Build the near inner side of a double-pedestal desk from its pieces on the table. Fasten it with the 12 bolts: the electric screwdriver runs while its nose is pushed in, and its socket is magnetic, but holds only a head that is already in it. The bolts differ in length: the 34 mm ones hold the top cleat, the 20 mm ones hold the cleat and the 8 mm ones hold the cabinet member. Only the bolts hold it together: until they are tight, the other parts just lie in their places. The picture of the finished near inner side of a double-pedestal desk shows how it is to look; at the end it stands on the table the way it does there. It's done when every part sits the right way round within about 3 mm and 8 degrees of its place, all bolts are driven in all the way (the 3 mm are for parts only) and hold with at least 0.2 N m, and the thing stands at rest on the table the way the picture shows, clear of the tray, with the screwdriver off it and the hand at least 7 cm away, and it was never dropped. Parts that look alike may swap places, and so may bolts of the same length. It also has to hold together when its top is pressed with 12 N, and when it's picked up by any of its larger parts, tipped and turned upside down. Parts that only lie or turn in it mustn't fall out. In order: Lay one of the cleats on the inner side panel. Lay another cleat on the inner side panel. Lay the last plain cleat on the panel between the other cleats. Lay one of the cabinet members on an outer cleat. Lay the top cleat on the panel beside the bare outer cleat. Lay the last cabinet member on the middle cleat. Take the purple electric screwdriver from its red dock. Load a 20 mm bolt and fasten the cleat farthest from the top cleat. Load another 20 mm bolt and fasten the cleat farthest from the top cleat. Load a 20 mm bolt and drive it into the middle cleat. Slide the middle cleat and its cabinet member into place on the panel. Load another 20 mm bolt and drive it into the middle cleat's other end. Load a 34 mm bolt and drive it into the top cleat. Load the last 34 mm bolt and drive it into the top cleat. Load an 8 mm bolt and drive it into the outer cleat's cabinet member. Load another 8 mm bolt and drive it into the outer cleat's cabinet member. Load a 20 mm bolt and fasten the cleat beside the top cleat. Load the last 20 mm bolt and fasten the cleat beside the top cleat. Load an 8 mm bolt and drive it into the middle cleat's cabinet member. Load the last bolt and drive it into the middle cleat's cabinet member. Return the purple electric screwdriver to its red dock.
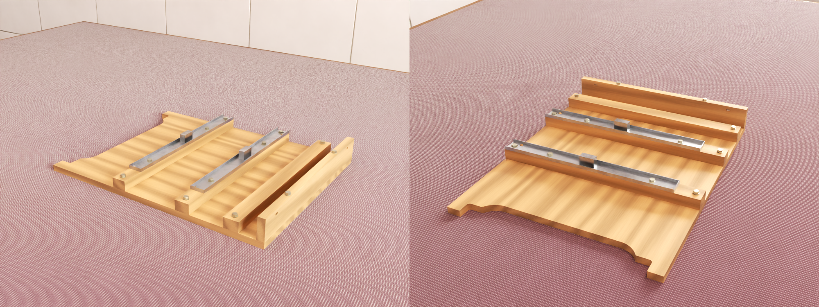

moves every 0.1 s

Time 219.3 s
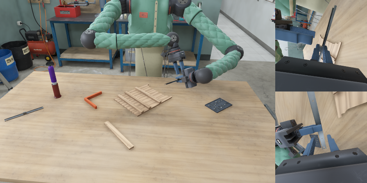C532 R572647535528587459451549572041e432598558 L566653529452550572527587458012e672631588

R504514494502502502500
R504513495502501501500
R502510497501501501500
R501505499
R500502500
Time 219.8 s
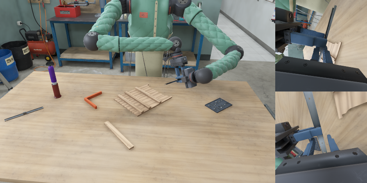C532 R574654531524589461452546575041e435600557 L566653528452550572527587458012e672631588

hold
hold
R499498501500500500460
hold
hold
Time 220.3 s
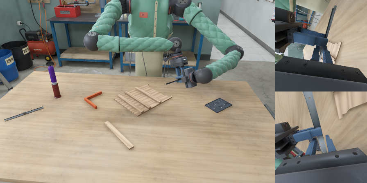C532 R574654531524589461452546575031e435600557 L566653529452550572527587458012e672631588

hold
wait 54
L499498501500500500516
hold
hold
hold
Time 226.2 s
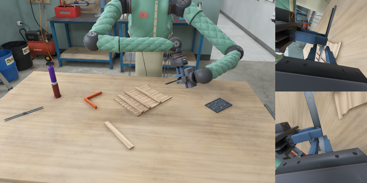C532 R574654531524589461452546575018e435600557 L566653529452550572527587458028e672631588

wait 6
R498498501
R496497502501502499500
R490499502504507498500
R482503502507514498500
R472508500511522497500e486514508 L500498500
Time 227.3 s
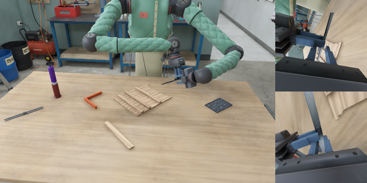C532 R571655532522591464461542582018e433603559 L566653529452550572527587458028e672631588

R460513499515531497500 L502496497
R445521495518540497500 L511492492
R501498501499498500500 L501498501500500500500
hold
hold
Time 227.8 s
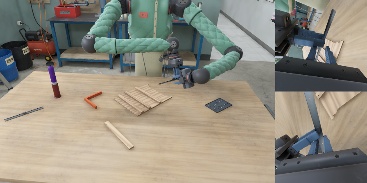C532 R569655533521593469474536589018e431605560 L563655529450550571528587459028e671632588

R498499500
hold
hold
hold
hold
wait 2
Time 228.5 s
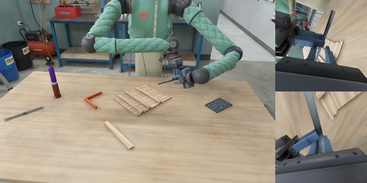C532 R568655532521593468474536589018e431605560 L563654529451550571528587458028e670632588

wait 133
L499498501
L498497499
L498497497
L500495495
L503492492
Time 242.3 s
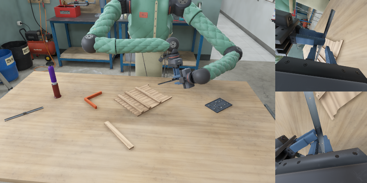C532 R568656532521593469474536589018e431605560 L563654527451550571527587458028e670632587

L507489489
L510487485
L512486483
L509488486e495488488
L506491491
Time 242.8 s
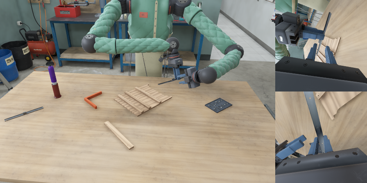C532 R568656532521593469474536589018e431605560 L568648519451550572528587459028e669628583

L502494497
hold
hold
hold
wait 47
R497499501500502500500 L500498500
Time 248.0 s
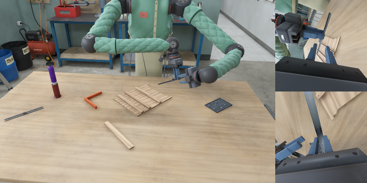C532 R568656532521593469474536589018e431605560 L568647518451550571528587459028e669626583

R493501500502505500500 L501497498
R486504500505510499500 L502496496
R477509500508518499500 L505494494498500499500
R467514499511526499500 L508494493495500496500
R456518498514533499500 L512497492489500492500e504486494
